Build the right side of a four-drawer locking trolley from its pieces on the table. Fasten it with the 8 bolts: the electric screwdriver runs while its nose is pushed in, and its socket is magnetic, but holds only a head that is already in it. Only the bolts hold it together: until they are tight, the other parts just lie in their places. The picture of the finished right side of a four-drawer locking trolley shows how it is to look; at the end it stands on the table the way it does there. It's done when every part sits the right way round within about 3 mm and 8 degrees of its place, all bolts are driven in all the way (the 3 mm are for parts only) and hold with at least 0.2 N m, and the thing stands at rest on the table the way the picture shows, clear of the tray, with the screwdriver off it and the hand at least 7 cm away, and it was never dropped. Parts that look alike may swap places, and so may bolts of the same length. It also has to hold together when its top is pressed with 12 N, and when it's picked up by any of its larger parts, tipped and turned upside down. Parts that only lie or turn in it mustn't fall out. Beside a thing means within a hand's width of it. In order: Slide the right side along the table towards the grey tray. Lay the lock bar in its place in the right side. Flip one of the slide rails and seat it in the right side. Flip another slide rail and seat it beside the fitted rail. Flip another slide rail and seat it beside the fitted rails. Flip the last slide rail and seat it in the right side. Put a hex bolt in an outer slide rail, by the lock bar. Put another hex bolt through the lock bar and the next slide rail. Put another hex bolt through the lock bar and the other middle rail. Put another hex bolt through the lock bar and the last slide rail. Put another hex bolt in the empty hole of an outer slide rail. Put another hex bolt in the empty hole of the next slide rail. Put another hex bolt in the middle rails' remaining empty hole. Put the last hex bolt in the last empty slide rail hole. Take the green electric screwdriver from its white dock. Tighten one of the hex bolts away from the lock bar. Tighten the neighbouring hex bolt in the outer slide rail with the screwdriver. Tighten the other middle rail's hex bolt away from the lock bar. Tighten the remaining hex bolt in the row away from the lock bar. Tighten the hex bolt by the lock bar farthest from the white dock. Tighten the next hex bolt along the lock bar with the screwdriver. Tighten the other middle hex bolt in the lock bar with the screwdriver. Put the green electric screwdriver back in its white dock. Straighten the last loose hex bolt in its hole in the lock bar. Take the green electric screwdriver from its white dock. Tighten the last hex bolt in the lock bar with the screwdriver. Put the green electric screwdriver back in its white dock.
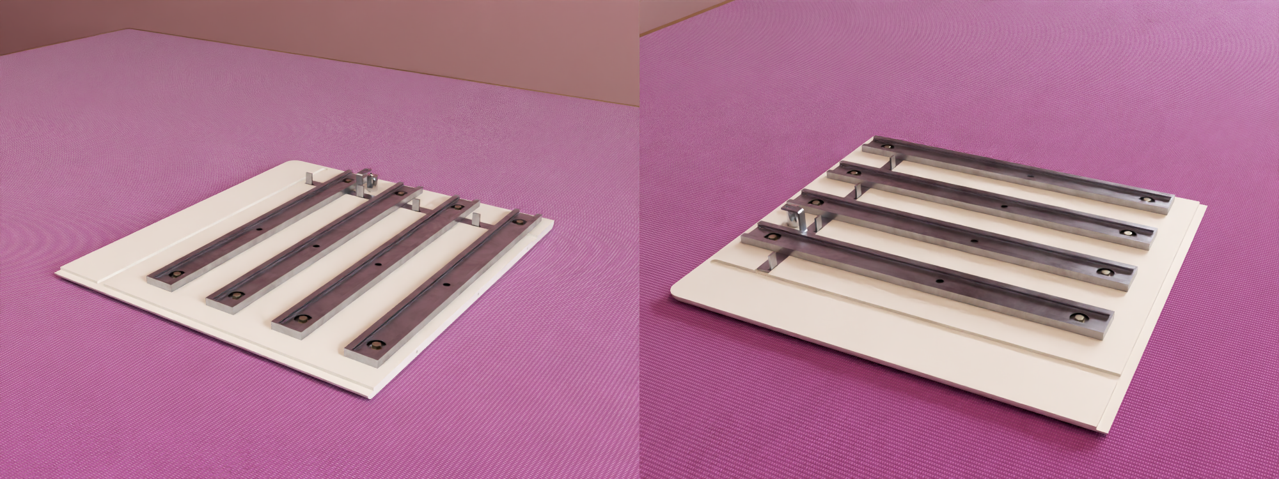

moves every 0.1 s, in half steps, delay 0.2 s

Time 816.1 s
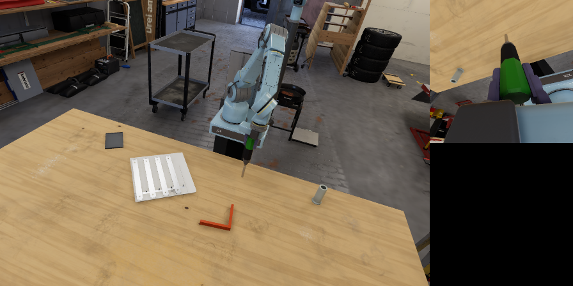C536 R552668476500600500412500547032e566569541

R394502508499476502500
R395502510499476502500
R399504511502474501500
R400504510502474501500
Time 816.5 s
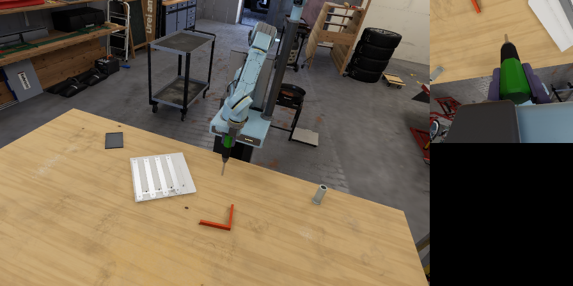C536 R529668478500600500404500529032e553569539

R396504508499474502500
R398502509499474502500
R398504509500474500500
R394506508500474500500e444520484
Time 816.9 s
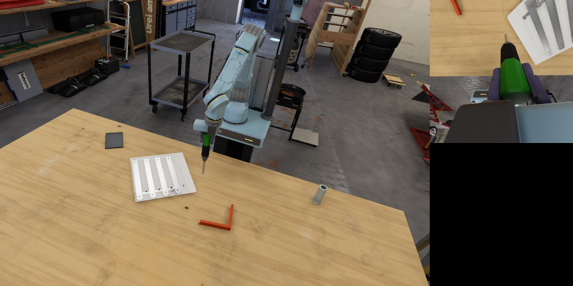C536 R507670480500600500400500509032e541571537

R394504508499476502500
R398508509499476502500
R414522509500478500500
R438534508500484500500
